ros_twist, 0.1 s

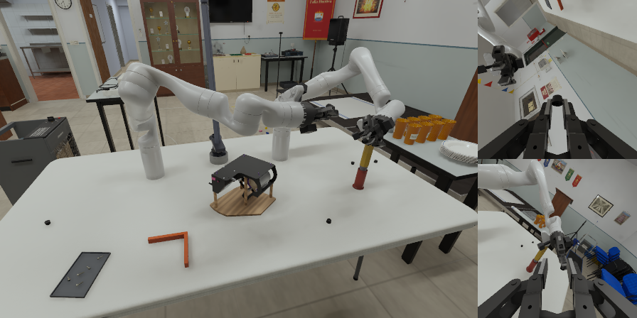R 499 278 1154, -28 94 -18, 78 33 53, 31. L 520 440 1064, 58 -81 -4, 48 38 -79, 16. Camera 1146 -180 1410, -85 22 -49, 25 97 -1

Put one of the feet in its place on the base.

right_twist: {linear: {x: 0.002, y: 0.150, z: 0.015}, angular: {x: 0.27, y: 0.24, z: -0.17}}
right_gripper: {position: 0.031}
left_twist: {linear: {x: -0.060, y: -0.046, z: 0.125}, angular: {x: -0.66, y: -0.06, z: 0.10}}
left_gripper: {position: 0.000}
